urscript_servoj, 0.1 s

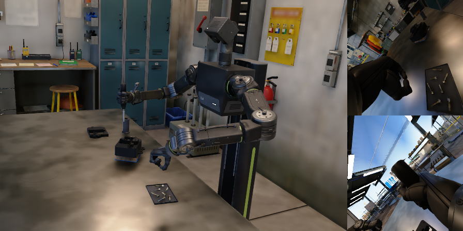R joints -7 59 -1 108 163 -33 -16, 476 -250 282, 8 99 9, 98 -9 15, 0, tips 30 54 86, 16 29 62, 5 28 61, -7 24 59, -17 23 58. L joints 55 69 -66 90 119 -51 -68, 519 300 131, 13 -14 -98, -37 91 -18, 0, tips 15 -29 88, 17 -42 88, 5 -36 61, -8 -34 54, -18 -33 49. Torso joints 711. Base. Camera 1020 1390 699, -43 -86 -28, -90 43 6
servoj([-0.1281, 1.0291, -0.0231, 1.8929, 2.8371, -0.5709, -0.2814]) # right
rq_move(255) # right
set_thumb([0.030, 0.054, 0.086]) # right
set_index([0.016, 0.029, 0.062]) # right
set_middle([0.005, 0.028, 0.061]) # right
set_ring([-0.007, 0.024, 0.059]) # right
set_little([-0.017, 0.023, 0.058]) # right
servoj([0.9596, 1.1959, -1.1565, 1.5643, 2.0736, -0.8863, -1.1794]) # left
rq_move(255) # left
set_thumb([0.015, -0.029, 0.088]) # left
set_index([0.017, -0.042, 0.088]) # left
set_middle([0.005, -0.036, 0.061]) # left
set_ring([-0.008, -0.034, 0.054]) # left
set_little([-0.018, -0.033, 0.049]) # left
set_torso([0.711])
set_base([0.000, 0.000, 0.0000])

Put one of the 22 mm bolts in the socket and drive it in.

servoj([-0.1290, 1.0328, -0.0226, 1.8945, 2.8358, -0.5698, -0.2813]) # right
set_thumb([0.028, 0.063, 0.080]) # right
set_index([0.017, 0.038, 0.042]) # right
set_middle([0.004, 0.038, 0.045]) # right
set_ring([-0.009, 0.036, 0.042]) # right
set_little([-0.020, 0.034, 0.041]) # right
servoj([0.9791, 1.0892, -1.1999, 1.4703, 2.0371, -1.0131, -1.3028]) # left
rq_move(254) # left
set_thumb([0.016, -0.040, 0.083]) # left
set_index([0.018, -0.035, 0.083]) # left
set_middle([0.005, -0.036, 0.058]) # left
set_ring([-0.008, -0.034, 0.053]) # left
set_little([-0.018, -0.033, 0.047]) # left
set_base([0.000, 0.000, 0.0001])
